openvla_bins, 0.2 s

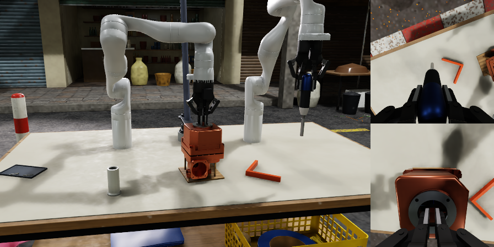R 65 -19 1219, -1 97 25, 96 -6 26, 7. L 402 -132 1079, 0 97 25, -98 -5 19, 32. Camera 513, 0 -97 -25

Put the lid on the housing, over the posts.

128 131 128 128 128 128 1 128 128 128 128 128 128 66
